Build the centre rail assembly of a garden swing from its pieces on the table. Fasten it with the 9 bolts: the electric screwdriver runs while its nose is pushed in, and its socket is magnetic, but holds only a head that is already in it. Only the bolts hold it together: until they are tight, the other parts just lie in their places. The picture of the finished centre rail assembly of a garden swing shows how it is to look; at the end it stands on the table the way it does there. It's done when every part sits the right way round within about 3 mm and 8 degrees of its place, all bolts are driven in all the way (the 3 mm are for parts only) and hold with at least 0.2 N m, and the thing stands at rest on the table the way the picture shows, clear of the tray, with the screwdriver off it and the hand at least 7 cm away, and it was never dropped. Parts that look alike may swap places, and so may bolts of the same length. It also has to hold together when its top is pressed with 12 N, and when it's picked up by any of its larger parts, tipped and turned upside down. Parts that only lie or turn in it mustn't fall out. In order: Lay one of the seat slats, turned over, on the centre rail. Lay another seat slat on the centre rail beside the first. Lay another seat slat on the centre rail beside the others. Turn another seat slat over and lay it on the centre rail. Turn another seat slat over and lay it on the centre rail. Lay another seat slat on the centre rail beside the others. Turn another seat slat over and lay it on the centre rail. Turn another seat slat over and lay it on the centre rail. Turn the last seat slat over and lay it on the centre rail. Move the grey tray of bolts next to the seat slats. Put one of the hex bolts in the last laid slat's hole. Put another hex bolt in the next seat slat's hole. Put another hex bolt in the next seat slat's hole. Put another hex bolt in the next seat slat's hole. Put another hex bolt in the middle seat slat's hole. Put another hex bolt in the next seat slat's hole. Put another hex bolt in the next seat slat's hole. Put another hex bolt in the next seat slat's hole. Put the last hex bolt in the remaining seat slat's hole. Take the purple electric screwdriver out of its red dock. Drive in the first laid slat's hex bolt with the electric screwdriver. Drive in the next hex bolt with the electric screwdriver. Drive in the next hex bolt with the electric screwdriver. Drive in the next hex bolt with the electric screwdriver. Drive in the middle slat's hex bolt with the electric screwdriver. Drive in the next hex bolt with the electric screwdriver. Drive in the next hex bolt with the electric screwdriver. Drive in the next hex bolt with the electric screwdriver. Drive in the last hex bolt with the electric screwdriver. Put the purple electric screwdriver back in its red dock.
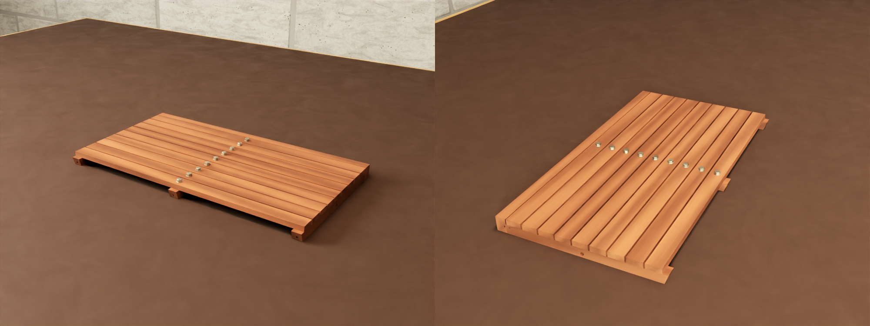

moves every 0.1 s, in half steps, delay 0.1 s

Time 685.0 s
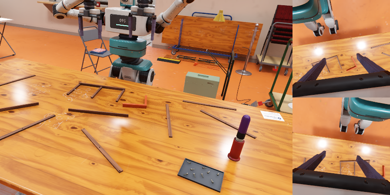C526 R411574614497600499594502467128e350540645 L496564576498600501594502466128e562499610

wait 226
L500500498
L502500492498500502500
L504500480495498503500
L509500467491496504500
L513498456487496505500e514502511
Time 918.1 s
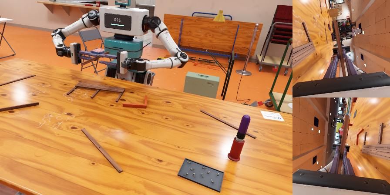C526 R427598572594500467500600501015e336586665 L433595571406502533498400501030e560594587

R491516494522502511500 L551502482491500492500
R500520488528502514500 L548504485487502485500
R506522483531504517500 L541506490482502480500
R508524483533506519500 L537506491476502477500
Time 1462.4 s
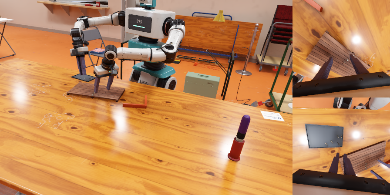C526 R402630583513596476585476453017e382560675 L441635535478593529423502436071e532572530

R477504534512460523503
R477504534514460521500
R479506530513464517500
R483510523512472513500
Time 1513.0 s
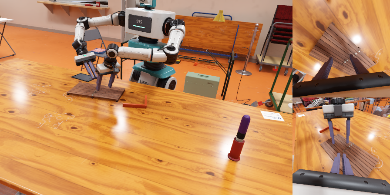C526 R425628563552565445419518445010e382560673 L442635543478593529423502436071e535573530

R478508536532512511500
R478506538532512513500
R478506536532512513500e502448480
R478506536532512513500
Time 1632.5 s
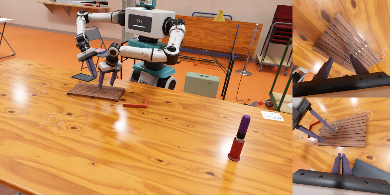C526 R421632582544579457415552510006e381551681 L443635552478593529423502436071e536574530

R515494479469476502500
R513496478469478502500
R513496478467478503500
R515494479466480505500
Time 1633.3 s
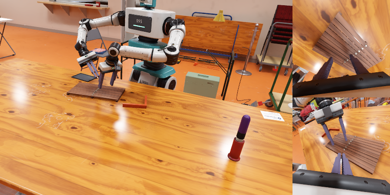C526 R427629573556558441417539460006e383566685 L443635552478593529423502436071e536574530

R514494480463486509500
R514494480463486509500
R514494480463486509500
R512498480465490509500
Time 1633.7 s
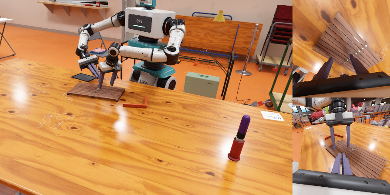C526 R431628567562542433422518440006e387576686 L443635552478593529423502436071e536574530

R514504480472492506500
R514510480478494506500
R512516482487496505500
R511520486493498503500
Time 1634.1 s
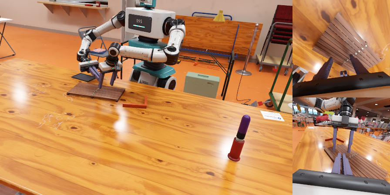C526 R434629563564531430425502433006e391586685 L443635552478593529423502436071e536574530

R508520491
R505516495
R503510496e497502495
R502508500
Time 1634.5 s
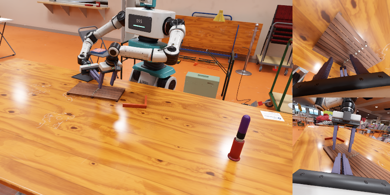C526 R435632561564530429426500433006e393590683 L443635552478593529423502436071e536574530

hold
R500502500
hold
hold
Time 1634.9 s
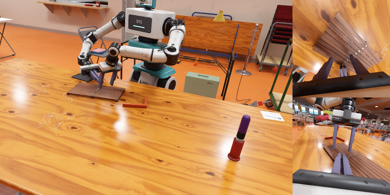C526 R435633561564530429426500433006e393590682 L443635552478593529423502436071e536574530

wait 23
R500502500
R500504500
hold
R500502500
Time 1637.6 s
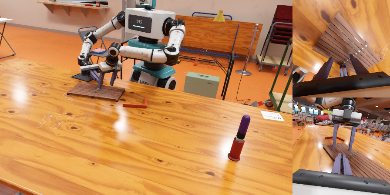C526 R435634561564530429426500433006e393590682 L443635552478593529423502436071e536574530

R500504500
R500504502
R500504502
R500504500
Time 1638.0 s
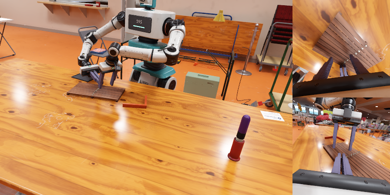C526 R435635561564530429426500433006e393591682 L443635552478593529423502436071e536574530

R500504500
hold
R500502500
hold
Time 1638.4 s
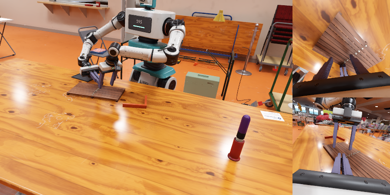C526 R435635561564530429426500433006e394591682 L443635552478593529423502436071e536574530

hold
hold
hold
hold
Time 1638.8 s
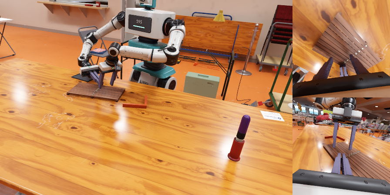C526 R435635561564530429426500433006e394591682 L443635552478593529423502436071e536574530

hold
hold
hold
hold
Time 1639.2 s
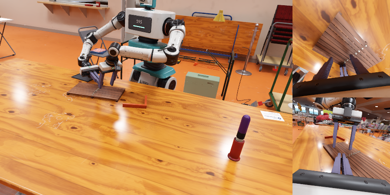C526 R435635561564530429426500433006e394591682 L443635552478593529423502436071e536574530

hold
hold
hold
R500502500
R500504500
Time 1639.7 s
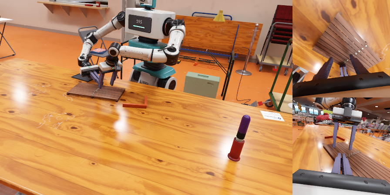C526 R435635561564530429426500433006e394591682 L443635552478593529423502436071e536574530

R500506500
R500508500
hold
R500502500500500500514
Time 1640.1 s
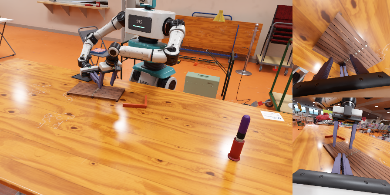C526 R435637561564530429426500433006e394592682 L443635552478593529423502436071e536574530

R500502500500500500504
hold
hold
hold
hold
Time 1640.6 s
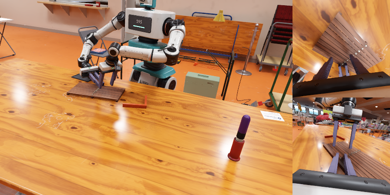C526 R435637561564530429426500433019e394592682 L443635552478593529423502436071e536574530

hold
R500492500
R498482500
R498478502 L500486500
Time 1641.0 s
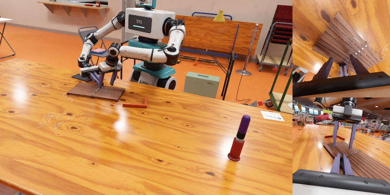C526 R435636561564530429426500433010e394592682 L443635552478593529423502436071e536574530

R497478504 L502470500500502500500
R499472504 L507460497498506502500
R500464502 L513456495493512503500
R498458508506502501500 L522460494491522504500
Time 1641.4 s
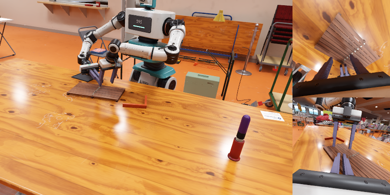C526 R435631562564530429426500433010e392589683 L444630552478593529422501437071e536572529

R493458513512502502500 L530470492489530504500
R487464522518502504500 L537478491487536503500
R483472531525504505500 L541484490485540505500
R478480538531506508500 L541486490485542505500
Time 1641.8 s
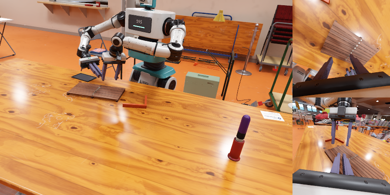C526 R433622565562537431425504434010e387579686 L450622551481595525410494456071e540568527

R475486542533508509500 L541486490487542503500
R474488546535508507500 L541486488487542503500
R476486548535508509500e489434514 L541486488487542503500
R476484548534510511500 L541484488487542503500
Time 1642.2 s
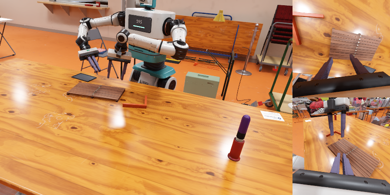C526 R428619574555557439420514441010e383563690 L460619549484597520402487488071e547565526

R472482547534512511500 L541484488487542501500
R472482547532512511500 L539484490487542501500
R474484546532512511500 L539486490487542501500
R474484546532514511500 L539484488490542500500
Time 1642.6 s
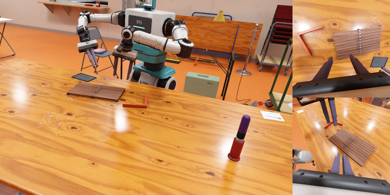C526 R422615585544575451414520453010e382552693 L469616547488598515404485522071e553562525

R472484547532514513500 L541484488490544500500
R471486549532514515500 L541482490490544500500
R476484548532516515500 L541482490490542498500
R476484548530516514500 L541484490490542498500
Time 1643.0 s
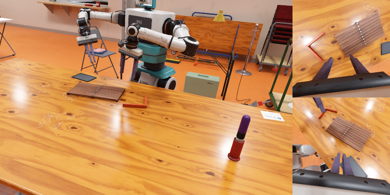C526 R415611596531589467407521469010e382546694 L478612544491599510417487554071e559560525

R476484546529516516500 L542486492490544498500e528482502
R476482548529516516500 L542486492490544498500
R475480550527516518500 L543484491493542496500
R476482546525514517500 L541482490493542496500
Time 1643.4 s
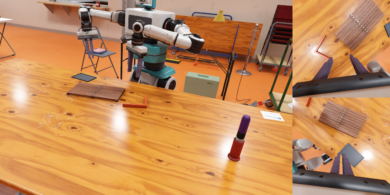C526 R409607607516597485402514485010e382541692 L488608543495600504440494579071e565556526

R478482538521514515500 L541482488493544496500
R484486527516510511500 L537486489495540495500
R490492518511506508500 L530488492495534495500
R496496509507504504500 L522490494496526497500
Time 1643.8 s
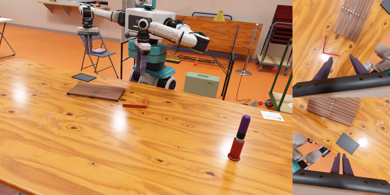C526 R404603616504600499400504497010e382537690 L497605540498600500468500595071e571554527

R499498504 L515494495498516498500
L509498498498508498500
L502498500
hold
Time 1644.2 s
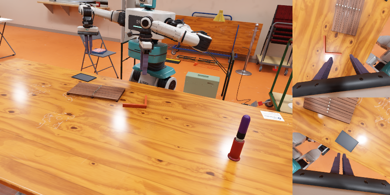C526 R404603617502600502400502499010e382537689 L501603539499600498482502598071e574553527

L500500500500500500500
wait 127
B500500499
R499500504 L496500499 B500500495
R496500509500502500500 L489500502500502500500 B500500487
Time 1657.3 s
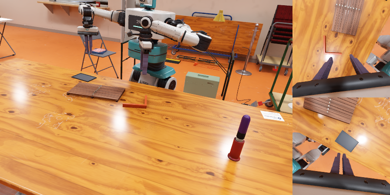C526 R404603617502600502400503499010e382537689 L501603539500600497482502598071e573553527

R494500517500504500500 L481500502500506500500 B500500479
R495500523500506500500e505498527 L475500503500506500500 B500500471
R495500525500508500500 L474500505500506500500 B500500464
R495500525500508500500 L474500507500508500500 B500500456
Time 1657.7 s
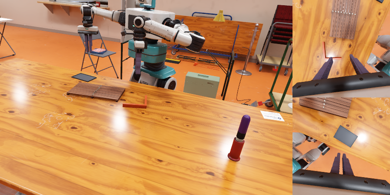C526 R401603627503600502400502508010e386537701 L491603541499600498491502600071e562553523

R497500526500506500500 L476500507500508500500 B500500450
R497500526500506500500 L476500507500506500500 B500500444
R499500524500506500500 L480500508500504500500 B500500438
R500500520500504500500 L482500508500504502500 B500500433
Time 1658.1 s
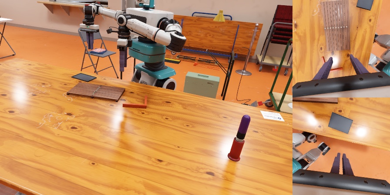C526 R399603650503600501404503528010e398538725 L469603548499600498512502599071e535554517

R500500518500504500500 L484498509500506502500 B500500429
R503500515500504500500 L486498509 B500500426
R503500513502504500500 L488500508500504500500 B500500423
R504500511 L491500506 B500500421
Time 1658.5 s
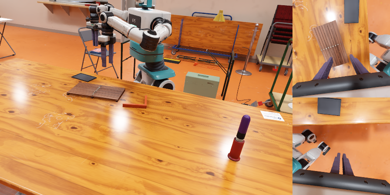C526 R403603679503600500414503551010e420540752 L445603562499600499537502593071e502554517

R502500509500502500500 L495500505 B500500420
R503500507 L497500505 B500500420
L497500504500502502500 B500500420
B500500421
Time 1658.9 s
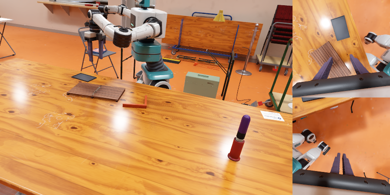C526 R415603707503600499431502572010e450540773 L424603583498600499560502580071e468554525

L500500498500500500500 B500500423
R497500495 L503500495500498500500 B500500426
R493500492500498500500 L504500493 B500500430
R491500492 L504500489500498500500 B500500434
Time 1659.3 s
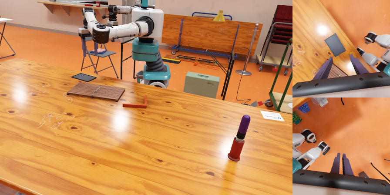C526 R431603729502600499450502587010e481540785 L411603606498600499577502563071e439554539

R491500492500496500500 L505500487500496500500 B500500439
R488500489 L505500485500496500500 B500500445
R484498487500496500500 L506500483500496500500 B500500451
R484498487500494500500 L504500478500494500500 B500500458
